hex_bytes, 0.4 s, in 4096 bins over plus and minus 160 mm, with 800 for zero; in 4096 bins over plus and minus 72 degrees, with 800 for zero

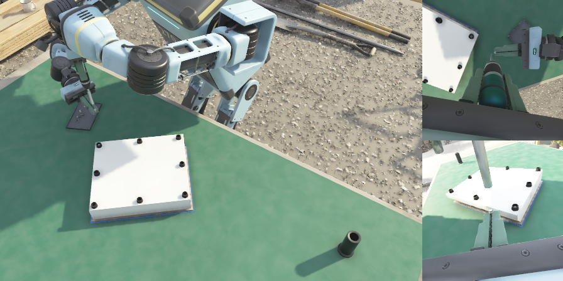R -413 926 937, 65 32 -69, -72 -4 -69, 2. L -402 744 920, -1 100 0, -36 -1 93, 31. Base. Camera 1819, 0 76 65, 100 0 0

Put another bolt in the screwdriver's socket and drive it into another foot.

89580483F7CF8C8836FFF800800800800800800FFF800800800
